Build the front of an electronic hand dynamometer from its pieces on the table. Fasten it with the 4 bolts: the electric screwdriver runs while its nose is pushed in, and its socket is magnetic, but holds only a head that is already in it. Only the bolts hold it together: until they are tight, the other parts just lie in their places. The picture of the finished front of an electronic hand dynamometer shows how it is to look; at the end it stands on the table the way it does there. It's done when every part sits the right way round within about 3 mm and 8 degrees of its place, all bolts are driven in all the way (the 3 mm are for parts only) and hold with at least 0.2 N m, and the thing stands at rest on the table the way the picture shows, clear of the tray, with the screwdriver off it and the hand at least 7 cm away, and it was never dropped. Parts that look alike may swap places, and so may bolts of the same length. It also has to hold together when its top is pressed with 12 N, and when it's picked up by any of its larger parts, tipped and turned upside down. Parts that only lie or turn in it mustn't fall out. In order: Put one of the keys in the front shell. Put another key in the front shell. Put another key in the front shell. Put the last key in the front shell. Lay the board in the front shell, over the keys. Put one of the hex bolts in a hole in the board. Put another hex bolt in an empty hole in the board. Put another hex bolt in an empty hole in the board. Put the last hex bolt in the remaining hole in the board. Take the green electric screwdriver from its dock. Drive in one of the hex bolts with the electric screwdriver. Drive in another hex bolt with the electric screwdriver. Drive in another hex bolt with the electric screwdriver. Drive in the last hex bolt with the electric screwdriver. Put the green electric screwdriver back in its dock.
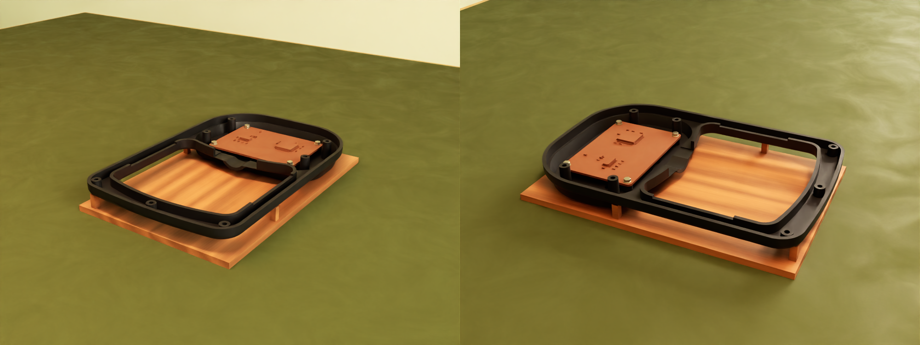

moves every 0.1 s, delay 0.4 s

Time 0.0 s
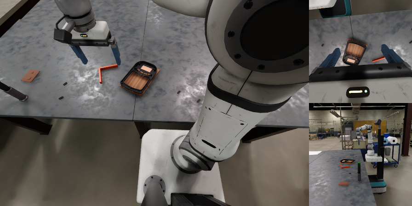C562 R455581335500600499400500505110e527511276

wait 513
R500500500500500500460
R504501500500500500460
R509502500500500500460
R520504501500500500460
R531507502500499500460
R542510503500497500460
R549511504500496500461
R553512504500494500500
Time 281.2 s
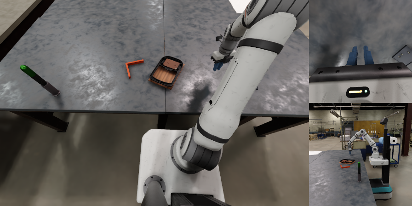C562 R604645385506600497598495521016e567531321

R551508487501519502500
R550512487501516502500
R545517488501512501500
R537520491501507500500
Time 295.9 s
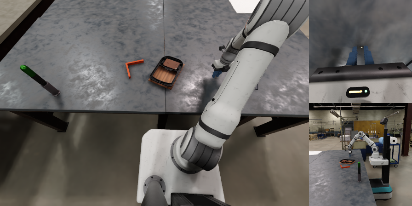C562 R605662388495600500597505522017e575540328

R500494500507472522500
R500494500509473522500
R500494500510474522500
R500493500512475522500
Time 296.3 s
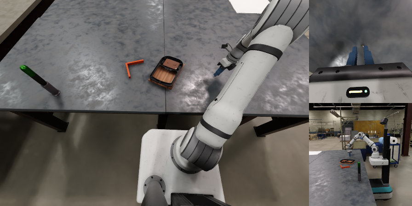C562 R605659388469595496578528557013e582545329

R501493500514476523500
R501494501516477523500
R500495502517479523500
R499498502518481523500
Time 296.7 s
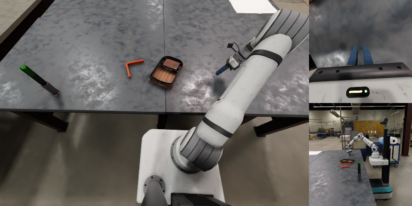C562 R605655389440580492534535587014e591555332

R500502501519483523500
R500508501516487518500
R500513501511492512500
R500513500505496507500
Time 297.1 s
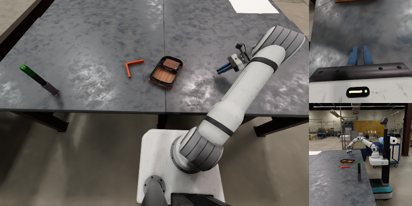C562 R605653389422561489501519598014e599569335

R500511499
R500506500
hold
R500500500
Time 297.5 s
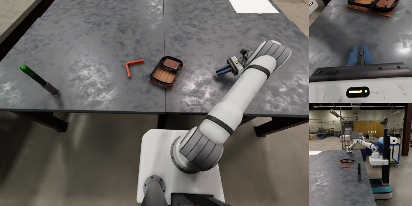C562 R605658390413547487486500599014e604581338

hold
hold
hold
hold
hold
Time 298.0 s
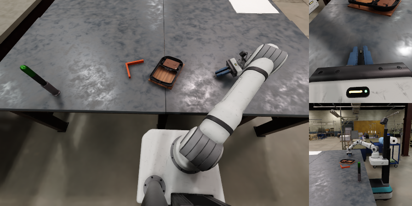C562 R605659390412547487486501599014e604583338

hold
R499501500
R497502499
R497504499
R499505500
R500505500
R500503500
R500502500
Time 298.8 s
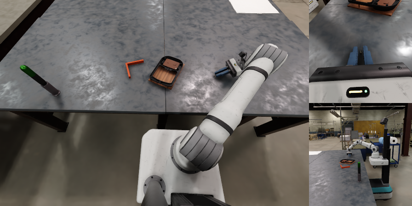C562 R604660390412547487486501599014e604582338

hold
R500501500
R500500500501500500486
hold
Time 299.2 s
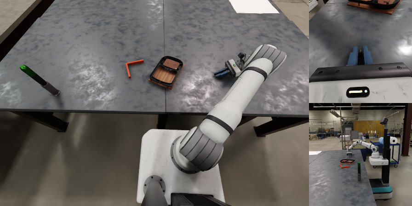C562 R604662390412547487486501599014e604584338

hold
hold
hold
hold
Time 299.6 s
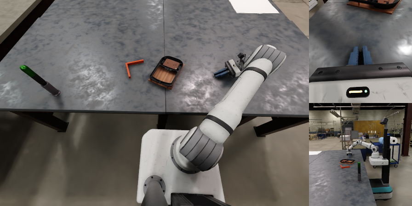C562 R604662390412547487486500599006e604584338

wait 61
R500499499
R499495499
R498489500
R494480502503498499500
R487473503507496498500
R475472506515493496500
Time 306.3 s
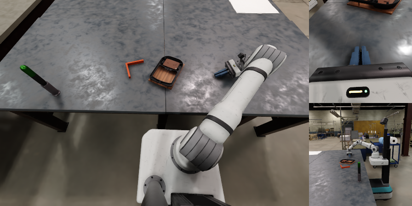C562 R604661389412547487486500599006e604583338

R465476509522489494500
R462482510528484491500
R462488510531481490500
R463492510531480489500
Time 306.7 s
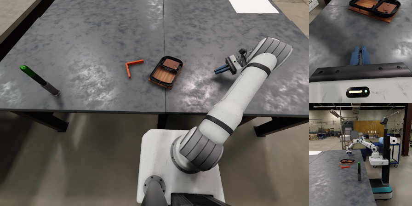C562 R598652391415551488480489597006e599572337

R463494510530479489500
R463495509529477488500
R462496509528475488500
R462497510527474487500
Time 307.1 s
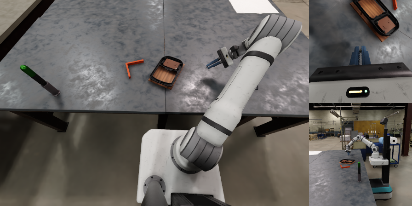C562 R582646395425566493454456577006e585554335

R462498511525473487500
R463498510523472486500
R463498510522472485500
R463499510521471485500
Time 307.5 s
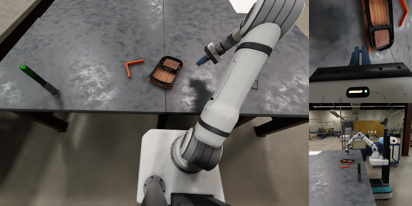C562 R566645399440580499424444533006e571542332

R462500510520470485500
R462501510518469484500
R462501510516470483500
R460502510514471484500
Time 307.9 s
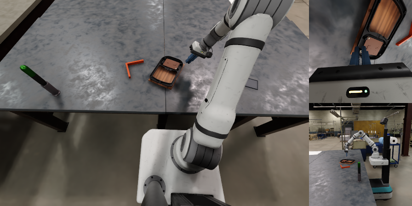C562 R551644404458590506411459482006e557534329

R458505510511474486500
R460510510508481489500
R465514509505488493500
R476519506502494497500
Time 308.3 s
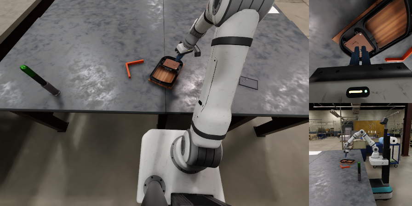C562 R535645408476596513423489437006e544531327

R486521503
R495516501
R499509500
R500504500
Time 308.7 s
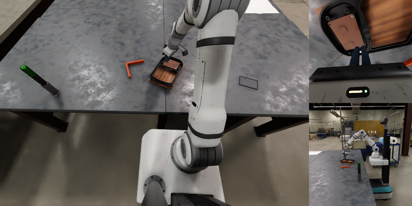C562 R521651412484597516437503422006e535534331

hold
R500501500
hold
hold
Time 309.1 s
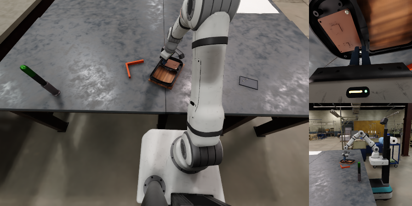C562 R519656412484597517437503422006e534536333

R500500500
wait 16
R500500500
R500501500
R500502500
R500502500
hold
R500501500
